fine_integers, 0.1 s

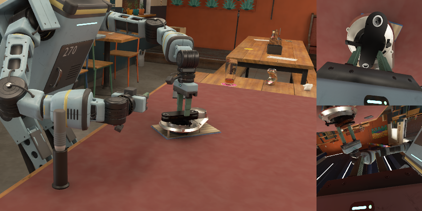R 481 -208 189, 1 100 0, -100 1 0, 35. L 594 -12 93, 0 0 -100, -70 72 0, 48. Base. Camera 907 -1389 532, -28 92 -29, 95 31 6
48105,-20779,18870,-11998,12194,12019,3541,59447,-1169,9270,11828,-29096,56,4782,0,0,0

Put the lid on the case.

48100,-20780,18873,-11995,12199,12021,3541,59438,-1174,9303,11762,-29119,59,3782,0,0,0
